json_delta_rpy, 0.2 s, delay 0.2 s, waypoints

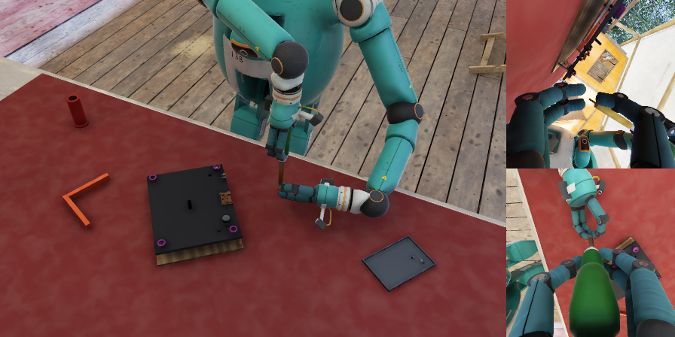R 429 218 224, -2 -2 -100, 100 2 -2, 19, tips 0 -18 145, 12 19 146, -12 16 146. L 434 218 92, 25 -97 0, 57 15 80, 12, tips 0 15 129, 12 -14 131, -12 -14 131. Base. Camera 1147 494 918, -64 -31 -70, -44 90 1

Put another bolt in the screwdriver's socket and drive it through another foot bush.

{"right": {"position": {"x": 0.0, "y": 0.0, "z": 12.0}, "rotation": {"roll": -0.1, "pitch": -0.1, "yaw": -0.1}, "grip": 0.03, "thumb": {"thumb_x": 0.0, "thumb_y": 22.3, "thumb_z": -10.2}, "index": {"index_x": 0.0, "index_y": -21.0, "index_z": -8.9}, "middle": {"middle_x": 0.0, "middle_y": -15.4, "middle_z": -6.0}}, "left": {"position": {"x": -1.8, "y": 3.6, "z": 0.0}, "thumb": {"thumb_x": 0.0, "thumb_y": -0.6, "thumb_z": 0.4}, "index": {"index_x": 0.0, "index_y": 0.6, "index_z": 0.2}, "middle": {"middle_x": 0.0, "middle_y": -0.2, "middle_z": 0.3}}, "base": {"forward": 0.0, "left": 0.1, "turn_left": 0.0}}
